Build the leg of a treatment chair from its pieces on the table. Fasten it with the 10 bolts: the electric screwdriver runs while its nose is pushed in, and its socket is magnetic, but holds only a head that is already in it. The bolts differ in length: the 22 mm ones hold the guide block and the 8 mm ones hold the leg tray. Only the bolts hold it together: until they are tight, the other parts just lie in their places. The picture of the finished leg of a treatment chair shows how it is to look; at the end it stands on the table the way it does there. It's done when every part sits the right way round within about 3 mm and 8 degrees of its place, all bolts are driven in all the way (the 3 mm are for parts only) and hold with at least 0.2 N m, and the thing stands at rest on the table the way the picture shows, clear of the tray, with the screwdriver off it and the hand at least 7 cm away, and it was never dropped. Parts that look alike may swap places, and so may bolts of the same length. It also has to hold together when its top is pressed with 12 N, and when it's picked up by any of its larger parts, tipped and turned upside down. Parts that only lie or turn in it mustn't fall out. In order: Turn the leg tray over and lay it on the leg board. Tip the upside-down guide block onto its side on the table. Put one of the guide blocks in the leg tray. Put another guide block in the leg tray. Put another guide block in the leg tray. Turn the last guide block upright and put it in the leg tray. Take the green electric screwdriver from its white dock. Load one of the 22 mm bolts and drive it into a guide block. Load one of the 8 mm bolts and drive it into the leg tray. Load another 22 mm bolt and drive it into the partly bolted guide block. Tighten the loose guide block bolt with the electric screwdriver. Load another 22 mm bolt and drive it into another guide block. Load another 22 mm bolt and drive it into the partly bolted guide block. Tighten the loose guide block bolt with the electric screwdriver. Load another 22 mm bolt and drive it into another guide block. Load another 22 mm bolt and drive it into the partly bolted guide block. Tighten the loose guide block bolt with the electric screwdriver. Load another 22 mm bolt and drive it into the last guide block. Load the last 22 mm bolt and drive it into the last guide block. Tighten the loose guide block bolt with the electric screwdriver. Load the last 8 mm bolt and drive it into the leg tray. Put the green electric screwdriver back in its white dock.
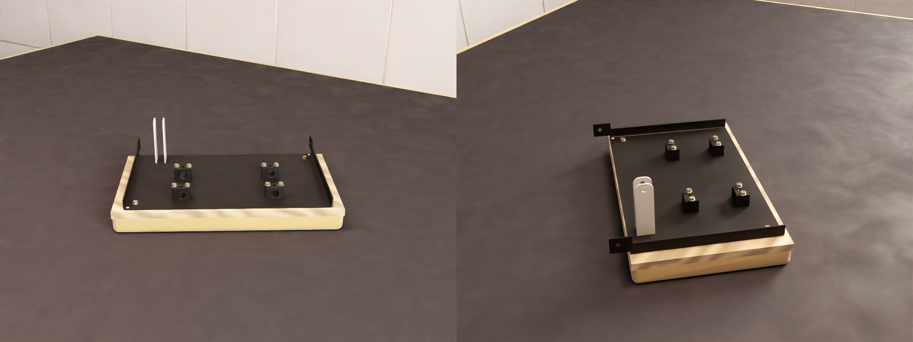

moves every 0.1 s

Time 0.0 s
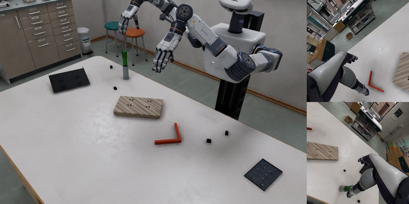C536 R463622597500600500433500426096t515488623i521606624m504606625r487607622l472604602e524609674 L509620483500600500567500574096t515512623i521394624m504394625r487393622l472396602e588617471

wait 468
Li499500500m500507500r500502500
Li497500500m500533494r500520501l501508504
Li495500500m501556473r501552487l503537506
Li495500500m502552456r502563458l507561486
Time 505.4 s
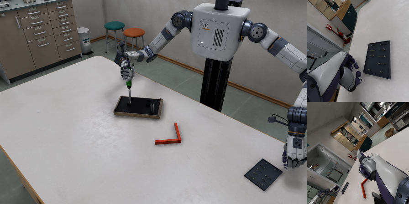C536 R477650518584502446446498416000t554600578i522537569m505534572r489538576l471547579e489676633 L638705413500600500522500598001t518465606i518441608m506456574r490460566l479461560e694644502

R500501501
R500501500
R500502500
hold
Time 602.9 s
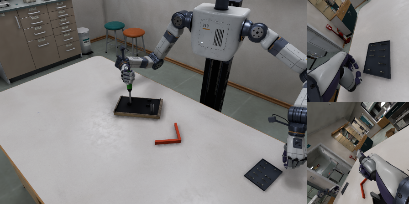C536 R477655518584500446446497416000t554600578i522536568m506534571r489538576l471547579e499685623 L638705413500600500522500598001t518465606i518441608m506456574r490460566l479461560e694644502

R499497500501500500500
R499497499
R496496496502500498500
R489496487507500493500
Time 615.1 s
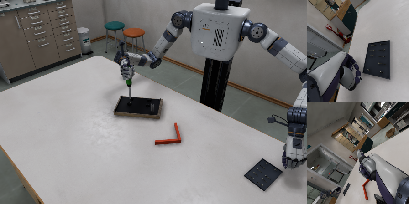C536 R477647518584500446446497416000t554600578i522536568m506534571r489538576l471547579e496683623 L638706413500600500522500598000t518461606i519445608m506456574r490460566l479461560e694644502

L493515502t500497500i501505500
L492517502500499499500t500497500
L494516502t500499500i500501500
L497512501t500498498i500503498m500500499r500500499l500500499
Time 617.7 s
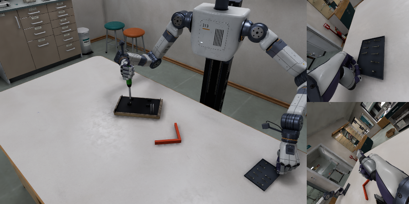C536 R477647518584500446446497416000t554600578i522536568m506534571r489538576l471547579e496683623 L635715414500600501522499598000t517459606i519448608m506456566r490458559l478459553e690650502

L496501501
L496502501
L496501501
L496501501
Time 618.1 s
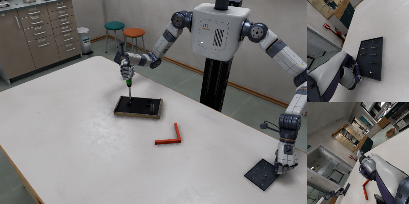C536 R477647518584500446446497416000t554600578i522536568m506534571r489538576l471547579e496683623 L633715415500600501522499598000t517459606i519448608m506456566r490458559l478459553e690651502

L496501501
L496501501
L496501501
L496501501
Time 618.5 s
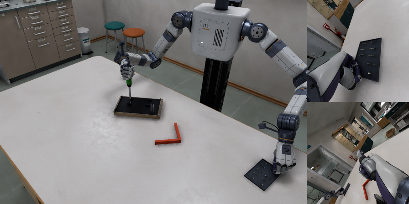C536 R477647518584500446446497416000t554600578i522536568m506534571r489538576l471547579e496683623 L631716415500600501522500598000t517459606i520448608m506456566r490458559l478459553e689652502

L496501501
L496501501
L496501501
L496501501
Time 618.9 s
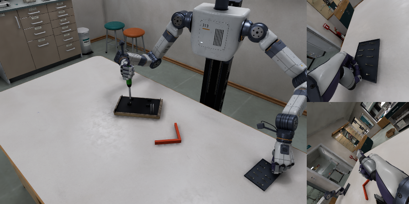C536 R477647518584500446446497416000t554600578i522536568m506534571r489538576l471547579e496683623 L630716415500600501522500598000t517459606i520448608m506456566r490458559l478459553e688652502

L496501501
L497501501
R500499500
hold
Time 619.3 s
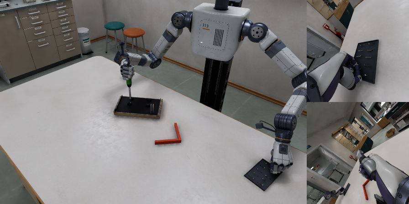C536 R477647518584500446446497416000t554600578i522536568m506534571r489538576l471547579e496683623 L629716416500600501522499598000t517459606i520448607m506456566r490458559l478459553e688653502

hold
hold
Lt501496498i501504498
L501499500t502489493i502510493m500500501r500500501
L501496500t503481487i503517487r501500500
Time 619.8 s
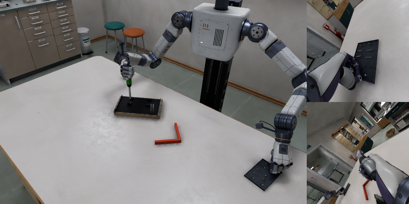C536 R477647518584500446446497416000t554600578i522536568m506534571r489538576l471547579e496683623 L629716416500600501522499598000t517459606i520448607m506456566r490458559l478459553e688653502

L502491499499499500500t504476481i504521482m500499499r500499499l500500499
L503486497i505521483m500499498r500499498l500500498
L504483496m500500497r500499498l500499498
L504481494t505477482m500500498
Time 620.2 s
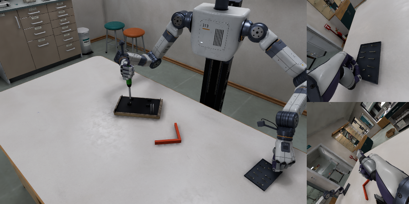C536 R477647518584500446446497416000t554600578i522536568m506534571r489538576l471547579e496683623 L630711415500600500521500598000t517458606i519449607m506455565r490457558l478459552e689651502

L503483494t504483487i504515487m500501500l500500501
L503486495t501498496i500499496m500499504r500500503l501502504
L502492497t500515500i498485500m500502507r500501505l501502506
L501496499t500517501i498482501m500501508l500501503
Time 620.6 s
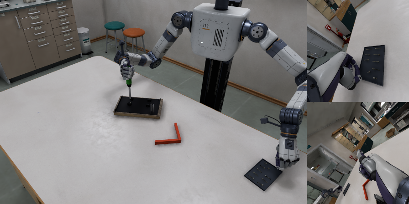C536 R477647518584500446446497416000t554600578i522536568m506534571r489538576l471547579e496683623 L631706413500600500521500598000t517458605i519447606m506456566r490457559l479460554e689649500

Lm500500506l500500502
Lt500508501i499493501r500500502l500500502
Lm500499502
Lm500500501r500500502
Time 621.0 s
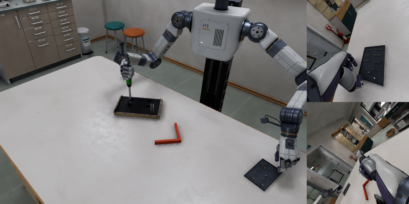C536 R477647518584500446446497416000t554600578i522536568m506534571r489538576l471547579e496683623 L631706413500600500521500598018t517476607i517430608m506456574r490458564l479460558e689649500

Ll500500501
Lr500501501
Lr500501501
Lr500501502l500501501
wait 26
L500500500500501500500t500495500i500505500
L500497500501504502500t500492500i500503500
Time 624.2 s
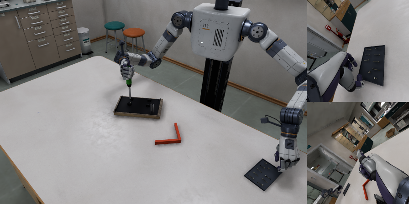C536 R477647518584500446446497416000t554600578i522536568m506534571r489538576l471547579e496683623 L631706413500600500522500598015t517474607i517433608m506456574r490459566l478461560e689649500

L500493500502508506500t501490497i502509496m500500498r500500498l501499498
L500486501504513511500t501483492i503516491m500500497r500500497
L500482501506517514500t503478488i505522487m500500497l501499497
L499485501506517514500i503516491m500500497r500500497l501500497
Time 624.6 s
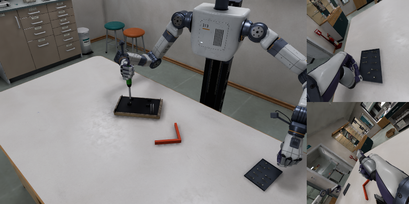C536 R477647518584500446446497416000t554600578i522536568m506534571r489538576l471547579e496683623 L630700414486599507539499592000t518458601i520446601m506456571r490459563l479460557e692645501

L499493500505515513500t502487494i502512496m500500497r500500497
L499508500503510509500m500500497r500500497l500500498
L499518499i502512495m500500497r500500497l500500498
L500520500t499507503i498495504m500500506r500500505l500500504
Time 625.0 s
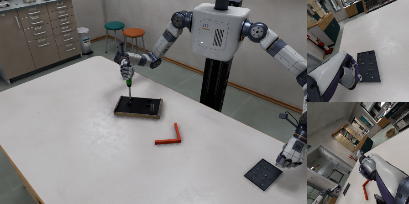C536 R477647518584500446446497416000t554600578i522536568m506534571r489538576l471547579e496683623 L629703413478597513550500587000t518457604i519447604m507456568r490460560l479460554e690647500

L500516501
L501509501t499507503
Ll500500502
hold
L500500500
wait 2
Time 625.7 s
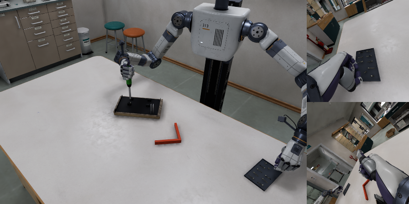C536 R477647518584500446446497416000t554600578i522536568m506534571r489538576l471547579e496683623 L629707414478597513550500587001t517465607i518441608m507456575r490460566l479461560e689649500

hold
hold
hold
hold
hold
hold
hold
L500500500
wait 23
L500501500
L499504501500499500500
L497508502500498500500
L494514503500497500500
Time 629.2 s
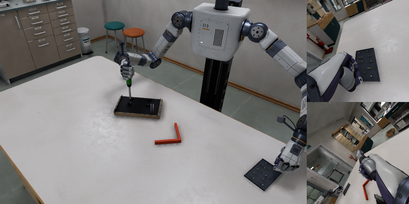C536 R477647518584500446446497416000t554600578i522536568m506534571r489538576l471547579e496683623 L629708414478597513549500587001t517465607i518441608m507456575r490460566l479461560e689649501

L493516504500497500500
L494516503500497500500
L497513502
L499510501
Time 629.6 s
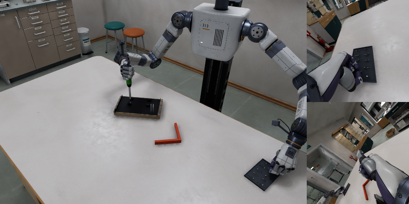C536 R477647518584500446446497416000t554600578i522536568m506534571r489538576l471547579e496683623 L627713415477597512546500589001t517465607i518441608m507456575r490460566l479461560e688652501

L500507501
L500504500
L500503500
hold
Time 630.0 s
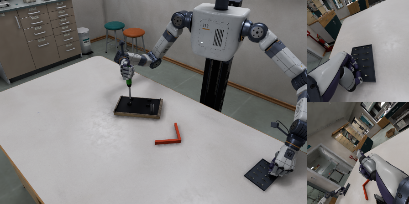C536 R477647518584500446446497416000t554600578i522536568m506534571r489538576l471547579e496683623 L626716415477597512545500589001t517465607i518441608m507456575r490460566l479461560e687653501

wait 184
L500501501
L500502501
hold
L500503500t500495500i500505500
hold
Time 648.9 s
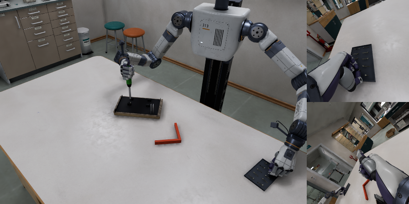C536 R477647518584500446446497416000t554600578i522536568m506534571r489538576l471547579e496683623 L626717415477597512545500589000t517463606i518442608m507456575r490460566l479461560e687653502

Li501505500
Lt500497500i501504500
Lt500497500
Lt500502500i499500500
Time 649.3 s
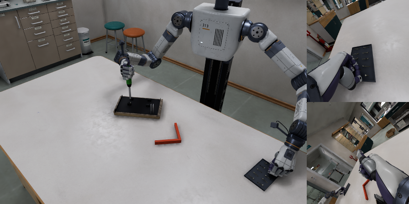C536 R477647518584500446446497416000t554600578i522536568m506534571r489538576l471547579e496683623 L626716415477597511545500589000t518460606i519447608m507456575r490460566l479461560e687653502

Lt500501499i500501499m500500499r500500499l500500499
Lm500500498r500500498l500500498
Lm500500497
hold
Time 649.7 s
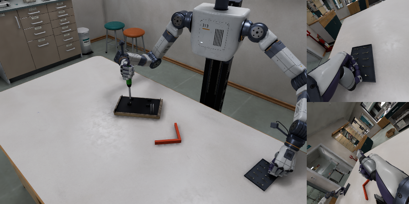C536 R477647518584500446446497416000t554600578i522536568m506534571r489538576l471547579e496683623 L626717415477597511545500589000t518461605i519447607m507456573r491460565l479461558e687653501

Lr500500499
hold
hold
hold
L500501501t500498500i500502500l500500499e498509504
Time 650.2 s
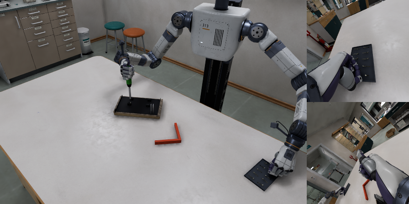C536 R477647518584500446446497416000t554600578i522536568m506534571r489538576l471547579e496683623 L626717415477597512545500589000t518461605i519447607m507456572r491460564l479461558e687654501

L500497501t500496499i500504499m500500497r499500497l500500498
L500492501
L501486500t501495498i501504498m500500497l501499498
L501484500m500500497r500500497l501499498
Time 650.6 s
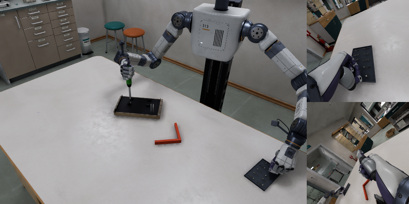C536 R477647518584500446446497416000t554600578i522536568m506534571r489538576l471547579e495683623 L626713415477597512545500589000t518460606i519448608m507456568r490460561l479460555e687654502

L500490501m500500497l501499498
L500496500m500500497r500499497l500500498
Lm500500497r500499497l500500498
Ll500500498
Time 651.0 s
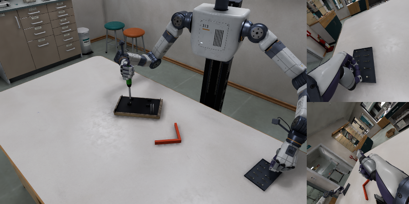C536 R477647518584500446446497416000t554600578i522536568m506534571r489538576l471547579e495683623 L626712415477597512545500589000t518460606i519448608m507456564r490459557l479460552e688653502

Lm500499498r500499498l500499498
hold
Lm500499499r500499499l500499499
Lr500498499
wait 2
R501499500 L499499501500499500500
R501496498 L497493501500498501500
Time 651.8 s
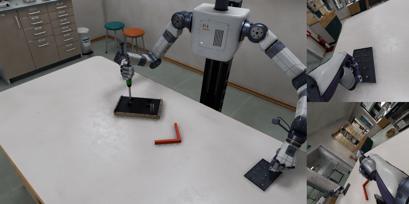C536 R477647518584500446446497416000t554600578i522536568m506534571r489538576l471547579e495683623 L626711415477597512545500589000t518460606i519448608m507455563r490457556l478458551e688653502

R503494494501501500500 L494485502500497502500
R505492486501502498500 L489477504501496503500
R508493477502503496500 L483471506502495504500
R511497467503503493500 L478463507502494505500
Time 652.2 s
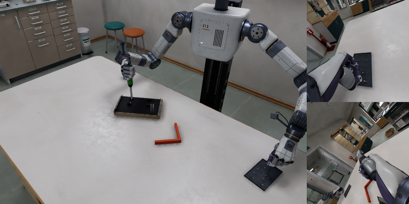C536 R478645513583498444444500417000t554600578i522536568m506534571r489538576l471547579e494683621 L622704417473596512540500592000t518460606i519448608m507455563r490457556l478458551e690651502

R514500459504505490500 L475458507502493506500
R517504453504506488500 L471458509502492507500
R518505451504506488500 L469463510503491507500
R518506450504506487500 L466470511503490508500
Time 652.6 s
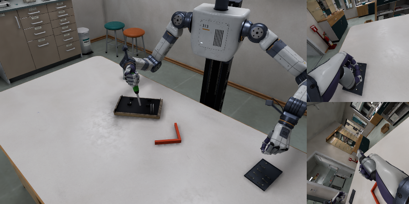C536 R484645495579489439440512421000t554600578i522536568m506534571r489538576l471547579e496685610 L611688420464593511530501595000t518460606i519448608m507455563r490457556l478458551e690649501

R517506452504506488500 L463478511503489509500
R517505454504506488500 L461485512504489510500
R517505456504506489500 L461490512504489510500
R516505457504505489500 L460495513504489509500
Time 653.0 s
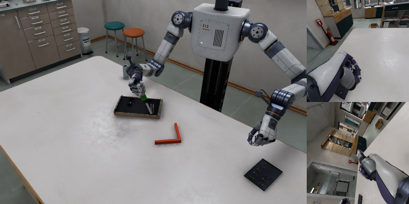C536 R490647477571479433438526426000t554600578i522536568m506534571r489538576l471547579e501686597 L596681425451587509516499599000t518460606i519448608m507455563r490457556l478458551e685654499

R516505458504505489500e515498468 L459499513503488509500
R515505457504505488500e508494471 L459503513503488509500
R516506457504506488500e502491473 L461508513503489509500
R516506454504506488500e500488471 L462515513504489509500
